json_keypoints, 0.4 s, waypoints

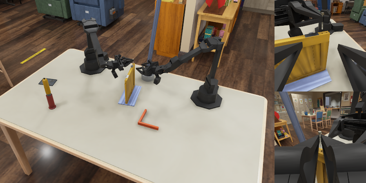R 169 -54 992, -69 72 -5, 72 69 0, 2. L 176 13 964, -14 -95 -28, -99 16 -6, 64. Camera 1441 582 1843, -71 -33 -62, -43 90 0
{"right": {"points": [251.8, -140.0, 998.8, 160.9, -61.2, 992.3, 176.9, -45.9, 992.3]}, "left": {"points": [192.1, 126.7, 997.0, 134.2, 19.3, 961.2, 217.1, 5.8, 966.4]}}

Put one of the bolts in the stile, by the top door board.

{"right": {"points": [251.8, -140.0, 996.0, 162.2, -59.8, 989.3, 176.7, -46.1, 989.3]}, "left": {"points": [192.2, 126.7, 997.0, 134.2, 19.3, 961.2, 217.1, 5.8, 966.3]}}
